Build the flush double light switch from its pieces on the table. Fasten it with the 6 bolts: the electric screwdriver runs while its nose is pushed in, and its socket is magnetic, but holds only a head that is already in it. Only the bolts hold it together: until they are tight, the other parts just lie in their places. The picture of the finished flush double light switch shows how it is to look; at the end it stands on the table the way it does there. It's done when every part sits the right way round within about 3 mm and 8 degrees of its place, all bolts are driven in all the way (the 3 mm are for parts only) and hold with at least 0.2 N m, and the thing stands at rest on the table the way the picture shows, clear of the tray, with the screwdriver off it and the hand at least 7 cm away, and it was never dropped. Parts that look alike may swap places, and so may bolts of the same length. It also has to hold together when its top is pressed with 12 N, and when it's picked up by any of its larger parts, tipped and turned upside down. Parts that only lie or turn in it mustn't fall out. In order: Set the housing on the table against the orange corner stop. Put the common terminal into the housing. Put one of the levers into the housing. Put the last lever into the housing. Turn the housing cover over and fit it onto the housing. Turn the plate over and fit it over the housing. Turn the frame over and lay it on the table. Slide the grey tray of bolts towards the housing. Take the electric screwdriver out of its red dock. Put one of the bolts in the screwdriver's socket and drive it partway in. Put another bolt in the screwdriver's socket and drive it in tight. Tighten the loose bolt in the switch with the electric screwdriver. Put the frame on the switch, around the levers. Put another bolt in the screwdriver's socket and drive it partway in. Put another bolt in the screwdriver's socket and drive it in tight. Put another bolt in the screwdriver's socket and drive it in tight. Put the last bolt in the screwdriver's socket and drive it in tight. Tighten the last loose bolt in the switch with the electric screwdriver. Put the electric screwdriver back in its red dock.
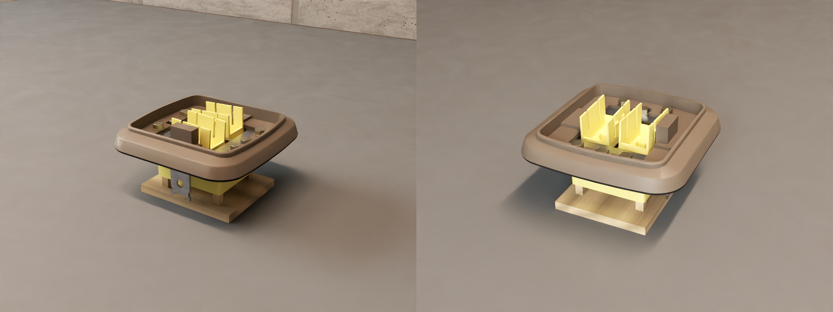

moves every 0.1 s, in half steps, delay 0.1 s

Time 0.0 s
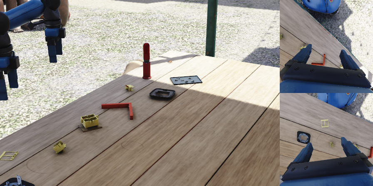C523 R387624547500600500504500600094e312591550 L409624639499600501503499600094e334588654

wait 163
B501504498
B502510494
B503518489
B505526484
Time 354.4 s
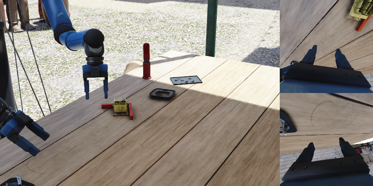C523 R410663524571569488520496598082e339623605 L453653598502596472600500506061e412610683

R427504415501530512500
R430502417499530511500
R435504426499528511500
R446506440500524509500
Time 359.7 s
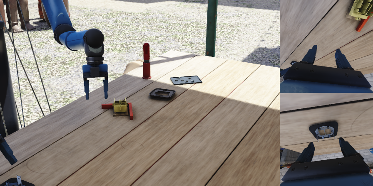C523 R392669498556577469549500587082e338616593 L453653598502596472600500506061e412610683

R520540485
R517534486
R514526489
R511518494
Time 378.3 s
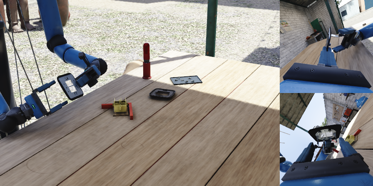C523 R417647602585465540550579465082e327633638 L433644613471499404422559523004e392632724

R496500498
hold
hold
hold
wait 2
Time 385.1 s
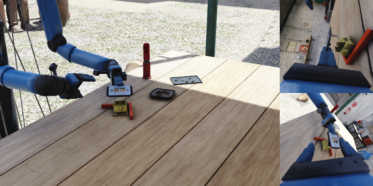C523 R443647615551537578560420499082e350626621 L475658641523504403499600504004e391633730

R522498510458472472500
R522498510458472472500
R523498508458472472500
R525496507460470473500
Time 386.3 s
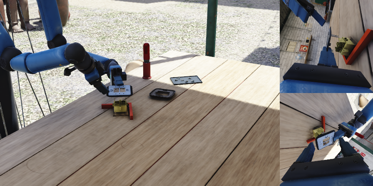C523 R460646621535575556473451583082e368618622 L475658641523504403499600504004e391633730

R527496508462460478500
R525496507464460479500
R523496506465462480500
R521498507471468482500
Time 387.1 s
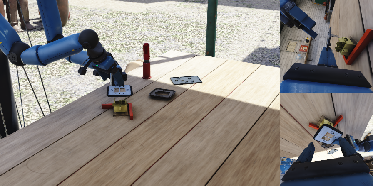C523 R469645623534587537427499569082e376614626 L475658641523504403499600504004e391633730

hold
hold
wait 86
L500500500
L500502500499498497500
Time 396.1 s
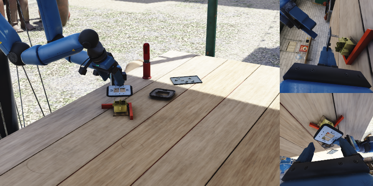C523 R469645623534587536427500568082e376614626 L475658641523504403499600504004e391633730

L499502502
L499504502
L500506500
L500508500
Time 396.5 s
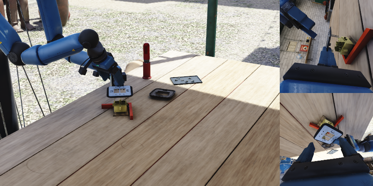C523 R469645623534587536427500568082e376614626 L475659641524504403500600504004e391633730

L498508499
L497510501
L499510502
L501508503
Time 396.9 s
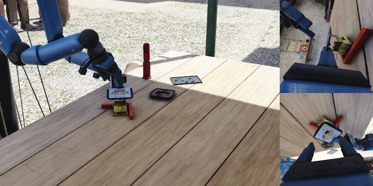C523 R469645623534587536427500568082e376614626 L475661641524504403500600504004e392633730

L500508500
L500510500
L500510500
L499510502
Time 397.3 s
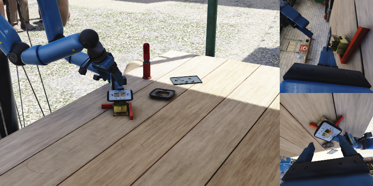C523 R469645623534587536427500568082e376614626 L475663641524504403500600504004e393633730

L499510502
L500510500
L501510498
L500510500
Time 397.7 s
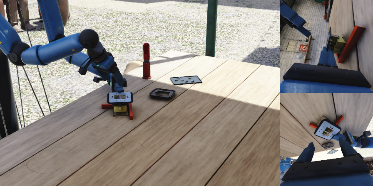C523 R469645623534587536427500568082e376614626 L475666641524504403500600504004e394632729

L499510502
L497510501
L498508499
L500510500
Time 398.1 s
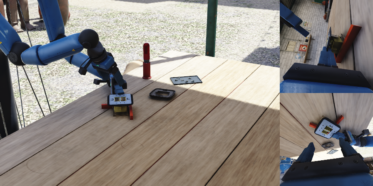C523 R469645623534587536427500568082e376614626 L475669641524504403500600504004e395632729

L500510500
L500508500
L498508499
L497508501
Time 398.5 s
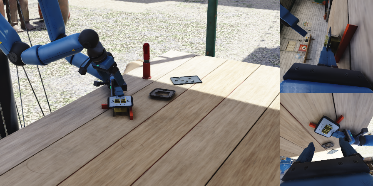C523 R469645623534587536427500568082e376614626 L475671641524503403500600503004e396632728

L500508500
L500506500
hold
hold
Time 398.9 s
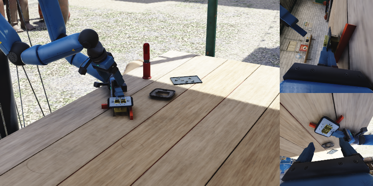C523 R469645623534587536427500568082e376614627 L475671641524502403501600502004e397632728

hold
hold
hold
hold
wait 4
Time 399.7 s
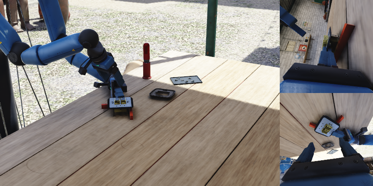C523 R469645623534587536427500568082e376614626 L475672641524503403500600504004e397632728

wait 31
L498500499500500500515
L498500499500500500511
hold
hold
hold
hold
L500498504
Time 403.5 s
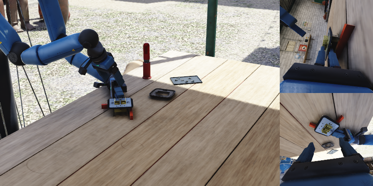C523 R469645623534587536427500568082e376614626 L474672641524503403500600504015e397632728

L498498508
L495498515
L493498525
L493498530
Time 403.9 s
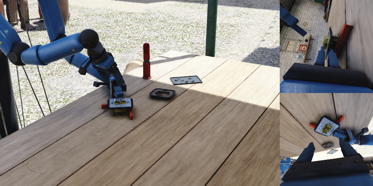C523 R469645623534587536427500568082e376614626 L474672643524503403500600504015e395632729

L495498526
L495498520
L496500509
hold
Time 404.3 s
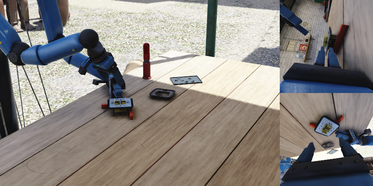C523 R469645623534587536427500568082e376614626 L473672649524504403500600504015e392633731

hold
hold
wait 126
L494496499
L486492498
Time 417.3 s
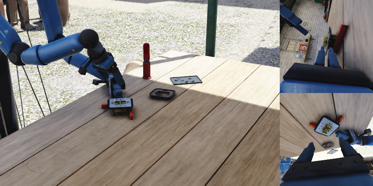C523 R469645623534587536427500568082e376614626 L472671648524503403500600504015e391633731

L468484492
L447474482
L429466478
L420460478
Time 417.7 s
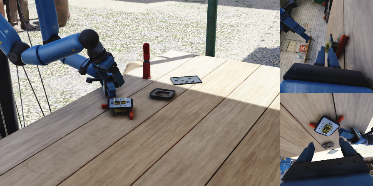C523 R469645623534587536427500568082e376614626 L464667646524504403500600504015e385633733

L423462480
L439468485
L460480490
L480490495
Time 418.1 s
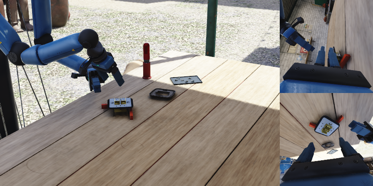C523 R469645623534587536427500568082e376614626 L448660641524504403500600504015e371633742

hold
hold
L500500500
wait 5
B500504500
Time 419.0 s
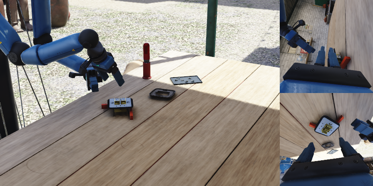C523 R469645623534587536427500568082e376614626 L447659641524504403500600504015e371633742

B500512500
B500522500
L502500505 B500532500
B501540500
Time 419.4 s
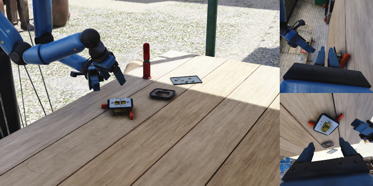C523 R472645628534587536427500568082e381614634 L450659646524504403500600504015e376633750

B501547500
B500552500
B500555500
B501557500
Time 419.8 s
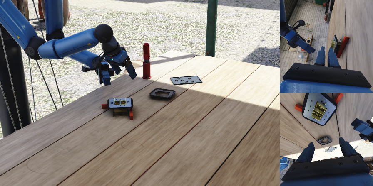C523 R483645644534587536427500568082e390614648 L461659662524504403500600504015e384633764

B501557500
B500554501
B500550501
B500545500
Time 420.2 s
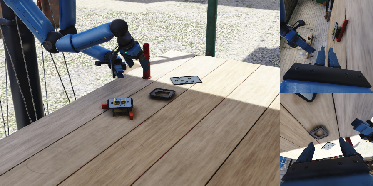C523 R499645668534587536427500568082e406614673 L476659686524503403500600504015e401633789

B501538500
B501529500
B500520500
B500510500
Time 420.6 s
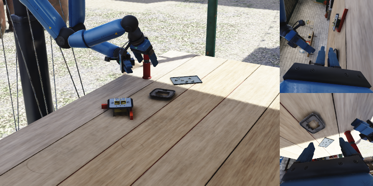C523 R506645680534587536427500568082e413614683 L484659698524503403500600503015e408633799

hold
hold
hold
hold
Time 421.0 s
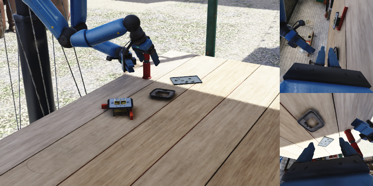C523 R507645681534587536427500568082e414614685 L485659700524504403500600504015e409633801

hold
hold
hold
hold
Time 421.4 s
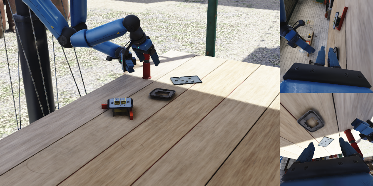C523 R508645682534587536427500568082e414614685 L486659700524504403500600504015e409633801

hold
hold
hold
hold
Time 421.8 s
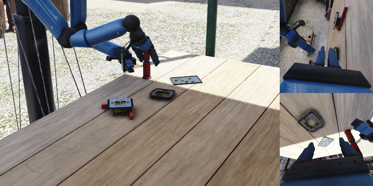C523 R508645682534587536427500568082e414614685 L485659700524504403500600504015e409633801

hold
R500498500 L500498500
Le497508501
R500498500e505516498 L500498500e494520504
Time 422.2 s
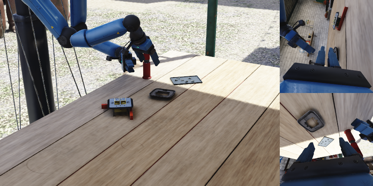C523 R508645682534587536427500568082e414614685 L486659700524504403500600504015e409633801

Re505524498 Le493528506
Re508526497 Le493530506
Re508526497 Le493532506
Re508526497 Le494532504
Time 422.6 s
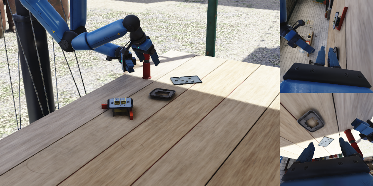C523 R508645682534587536427500568082e416620685 L486659700524504403500600504015e407640802

R500500500e508522497 Le497528503
L500500500
Re503510499 L500502500e499512502
hold
